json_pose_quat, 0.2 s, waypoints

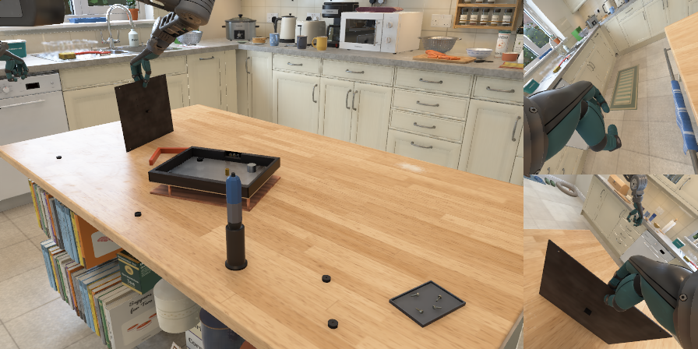R 339 -251 222, 1 0 -100, 16 99 0, 0, tips 15 41 123, 21 55 125, 5 56 124, -12 53 123. L 429 331 204, 3 -1 -100, -100 6 -3, 16, tips 17 -25 107, 17 -68 107, 6 -43 74, -10 -41 66. Base. Camera -1201 -936 521, 91 14 -38, 15 -99 -1
{"right": {"position": [0.339, -0.251, 0.222], "rotation": [0.003, 0.080, 0.997, 0.001], "gripper": 0.000, "thumb": [0.015, 0.041, 0.123], "index": [0.021, 0.055, 0.125], "middle": [0.005, 0.056, 0.124], "ring": [-0.012, 0.053, 0.123]}, "left": {"position": [0.429, 0.331, 0.204], "rotation": [0.009, -0.686, 0.728, -0.012], "gripper": 0.016, "thumb": [0.017, -0.025, 0.107], "index": [0.017, -0.068, 0.107], "middle": [0.006, -0.043, 0.074], "ring": [-0.010, -0.041, 0.066]}, "base": [0.000, 0.000, 0.000]}

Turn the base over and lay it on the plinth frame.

{"right": {"position": [0.338, -0.251, 0.220], "thumb": [0.015, 0.043, 0.123], "index": [0.021, 0.054, 0.125], "middle": [0.004, 0.056, 0.125], "ring": [-0.012, 0.051, 0.122]}, "left": {"position": [0.428, 0.331, 0.204]}}
